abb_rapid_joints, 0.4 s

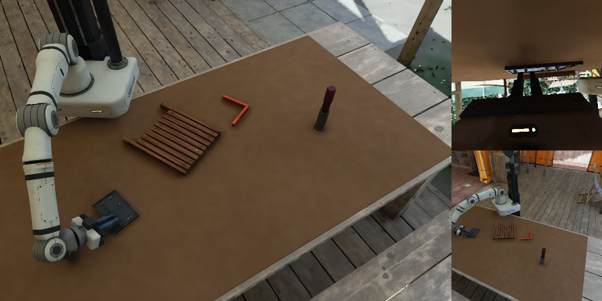R joints -12 80 48 41 98 37, 604 264 785, -70 51 -50, -59 -81 1, 13. Torso joints 495. Base. Camera 1133 662 1849, -62 -2 -78, -4 100 1
MoveAbsJ [-12.2,80.1,48.0,40.6,98.0,36.8], vmax, fine, tool0;
g_MoveTo 13.1;
Set_torso [494.8];
Set_base [0.0,0.0,0.0];

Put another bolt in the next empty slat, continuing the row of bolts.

MoveAbsJ [-12.1,80.9,47.7,40.8,97.5,36.8], vmax, fine, tool0;
g_MoveTo 12.6;
Set_base [0.2,0.0,0.0];
